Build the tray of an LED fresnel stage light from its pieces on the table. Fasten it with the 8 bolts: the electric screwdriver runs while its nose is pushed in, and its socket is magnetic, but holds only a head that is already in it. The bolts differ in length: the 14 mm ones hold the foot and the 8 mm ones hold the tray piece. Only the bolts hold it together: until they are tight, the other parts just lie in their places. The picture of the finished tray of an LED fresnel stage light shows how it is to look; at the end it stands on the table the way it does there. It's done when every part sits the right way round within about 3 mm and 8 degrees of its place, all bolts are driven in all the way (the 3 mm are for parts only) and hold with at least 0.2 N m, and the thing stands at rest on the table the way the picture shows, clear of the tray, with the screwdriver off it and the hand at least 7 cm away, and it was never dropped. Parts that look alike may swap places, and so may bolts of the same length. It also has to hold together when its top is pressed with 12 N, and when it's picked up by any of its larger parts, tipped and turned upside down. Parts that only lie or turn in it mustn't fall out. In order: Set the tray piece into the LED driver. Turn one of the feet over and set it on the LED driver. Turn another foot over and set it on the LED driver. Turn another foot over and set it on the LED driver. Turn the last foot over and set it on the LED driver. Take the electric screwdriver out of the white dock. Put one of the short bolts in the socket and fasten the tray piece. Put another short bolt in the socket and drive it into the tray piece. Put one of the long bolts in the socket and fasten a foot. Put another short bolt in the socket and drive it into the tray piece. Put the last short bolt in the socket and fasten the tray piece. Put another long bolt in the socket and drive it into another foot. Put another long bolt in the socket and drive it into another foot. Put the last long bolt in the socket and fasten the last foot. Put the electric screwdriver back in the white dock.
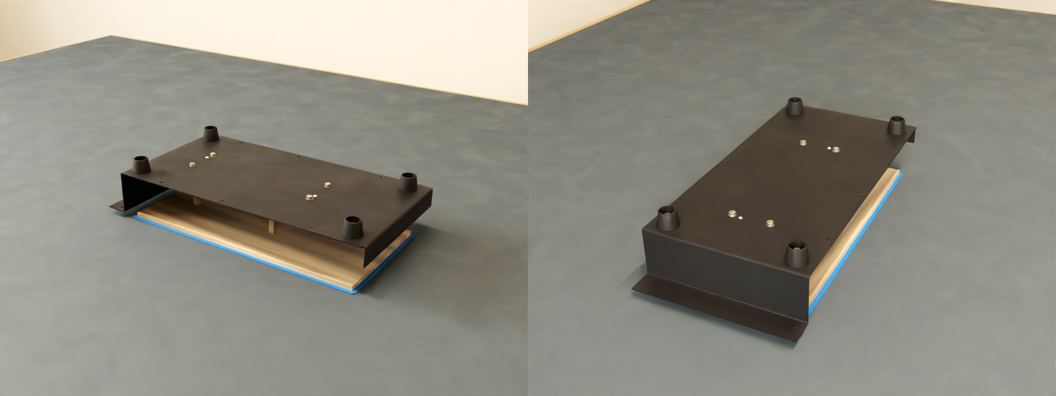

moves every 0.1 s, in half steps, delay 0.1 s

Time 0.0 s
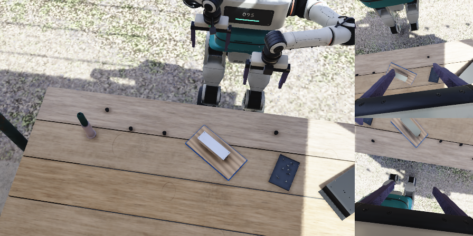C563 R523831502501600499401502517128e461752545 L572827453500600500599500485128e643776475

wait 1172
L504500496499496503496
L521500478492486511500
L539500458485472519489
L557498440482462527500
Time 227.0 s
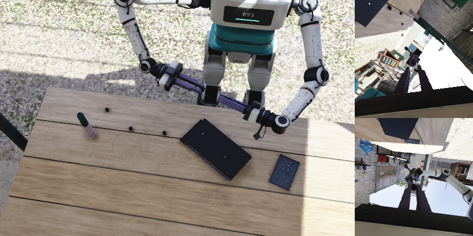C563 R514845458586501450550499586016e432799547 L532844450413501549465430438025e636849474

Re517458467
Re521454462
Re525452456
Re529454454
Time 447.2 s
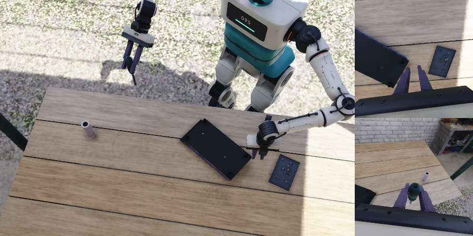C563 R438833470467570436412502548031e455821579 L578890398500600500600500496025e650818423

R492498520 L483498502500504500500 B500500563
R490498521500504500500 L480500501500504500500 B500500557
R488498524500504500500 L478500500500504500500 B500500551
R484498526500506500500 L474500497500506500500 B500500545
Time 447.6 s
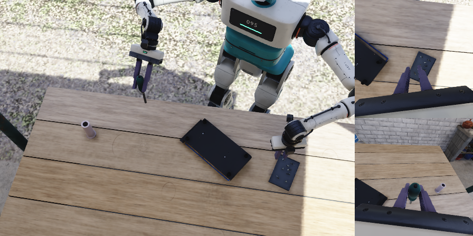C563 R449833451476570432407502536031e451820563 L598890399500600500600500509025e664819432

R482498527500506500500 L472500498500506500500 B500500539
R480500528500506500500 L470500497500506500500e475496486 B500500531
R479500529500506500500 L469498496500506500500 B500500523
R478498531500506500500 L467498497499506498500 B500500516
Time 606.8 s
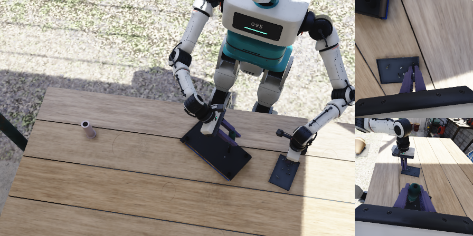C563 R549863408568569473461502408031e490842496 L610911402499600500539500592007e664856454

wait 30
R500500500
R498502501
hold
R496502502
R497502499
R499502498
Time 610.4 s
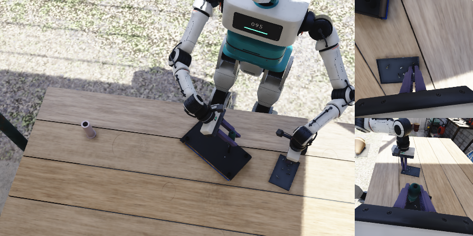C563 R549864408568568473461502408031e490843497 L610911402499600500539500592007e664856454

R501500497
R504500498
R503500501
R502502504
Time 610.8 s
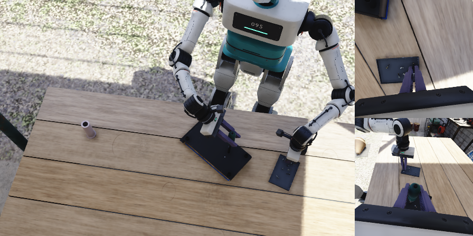C563 R549864408567569473461502408031e491842496 L610911402499600500539500592007e664856454

hold
R499500503
hold
R498502501
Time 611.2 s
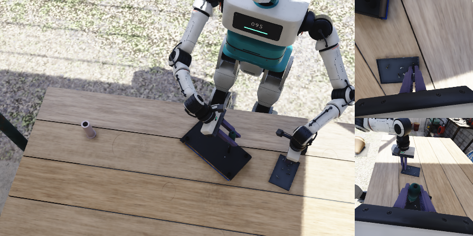C563 R549864408567569473461501408031e490843497 L610911402499600500539500592007e664856454

R499502498
hold
R500502500
hold
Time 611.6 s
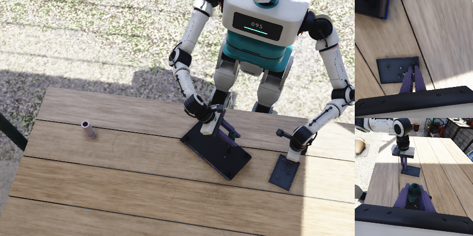C563 R549864408568568473461502408031e490843497 L610911402499600500539500592007e664856454

Re515514499
hold
hold
hold
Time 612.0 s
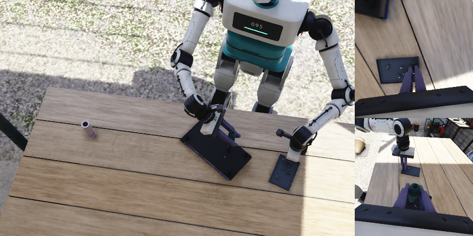C563 R549864408568568473461502408031e492845497 L610911402499600500539500592007e664856454

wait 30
R500504500
R500508500
R500512500
R500512500
R500512500
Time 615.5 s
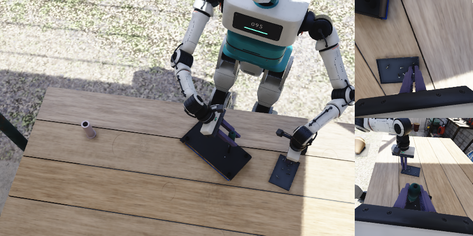C563 R549865408568568473461502408031e492845497 L610911403499600500539500592007e664856454

R500514500
hold
hold
R500512500
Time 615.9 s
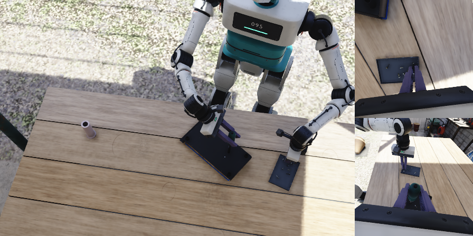C563 R549865408568568473461501408031e492845497 L610911403499600500539500592007e664856454

hold
hold
hold
hold
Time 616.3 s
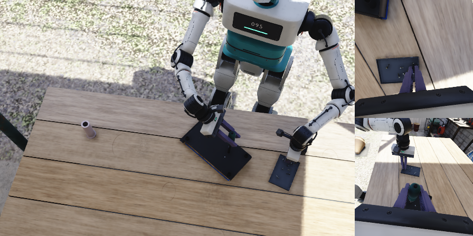C563 R549866408568568473461501408031e492845497 L610911403499600500539500592007e664856454

R500512500
hold
hold
R499512498
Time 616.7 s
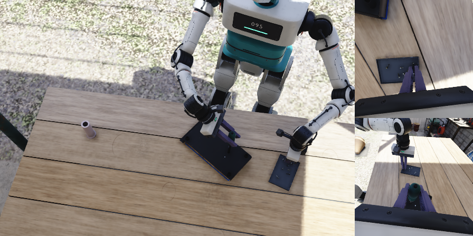C563 R549866408568568473461501408031e492845497 L610911403499600500539500592007e664856454

hold
R500512500
hold
hold
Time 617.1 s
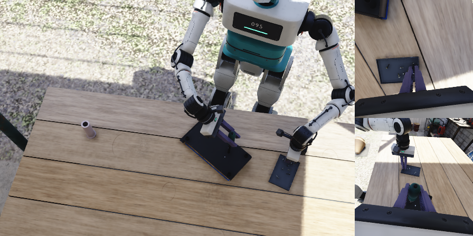C563 R549866408568568473461502408031e492845497 L610911403499600500539500592007e664856454

hold
hold
R500512500
hold
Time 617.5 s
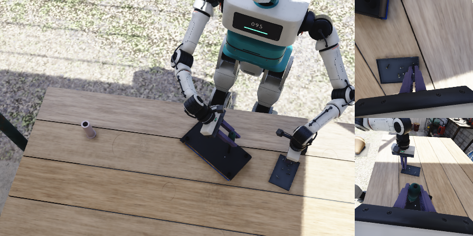C563 R549866408568568473461502408031e492845497 L610911403499600500539500592007e664856454

hold
R499512498
hold
R500512500
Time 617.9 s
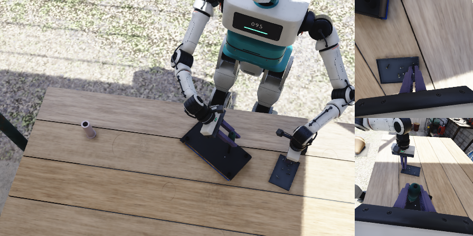C563 R549866408568568473461502408031e492845497 L610911403499600500539500592007e664856454

hold
hold
hold
hold
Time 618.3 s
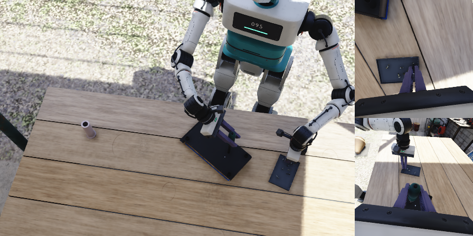C563 R549866408568568473461502408031e492845497 L610911403499600500539500592007e664856454

Re522518500
hold
hold
hold
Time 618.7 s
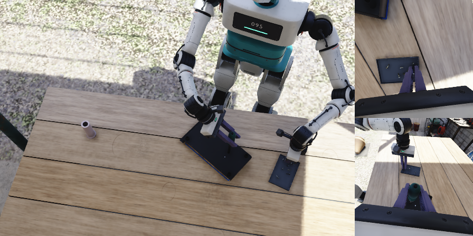C563 R549866408568569473461501408031e495847497 L611911403499600500539500592007e664856454

hold
hold
hold
hold
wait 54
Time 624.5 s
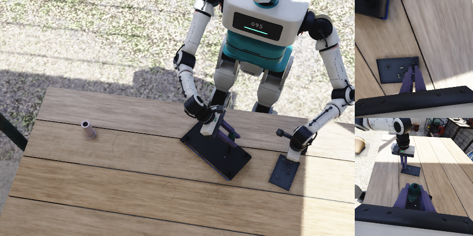C563 R549866408568568473461502408031e495847497 L610911403499600500539500592007e664856454

hold
hold
hold
hold
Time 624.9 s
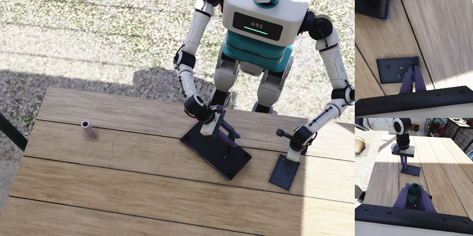C563 R549866408568568473461502408031e495847497 L610911403499600500539500592007e664856454

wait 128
R500508500 L499504498
R500500500 L496512500
R499488498 L495518503
R499478498 L496516502
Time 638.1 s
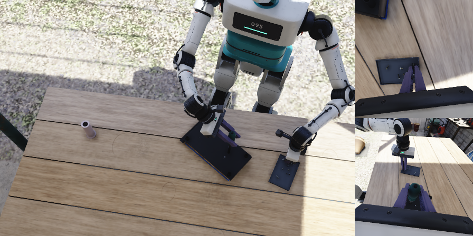C563 R549865408568568473461502408031e495847497 L610913403499600500539500592007e664857454

R500466500 L499512498
R501460502 L500510500
R503472501 L500510500
R503486501
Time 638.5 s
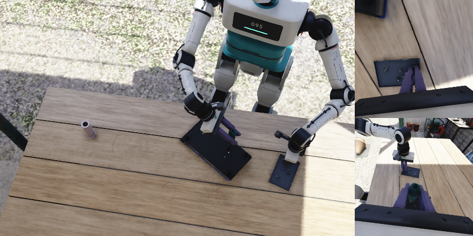C563 R549859408567569473461502408031e495844495 L610915403499600500539500592007e663857455

hold
hold
L500506500500500500493
hold
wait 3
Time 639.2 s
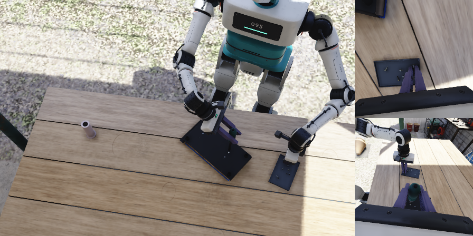C563 R549858408568569473461502408031e495844495 L610915403499600500539500592007e663857455

hold
hold
hold
hold
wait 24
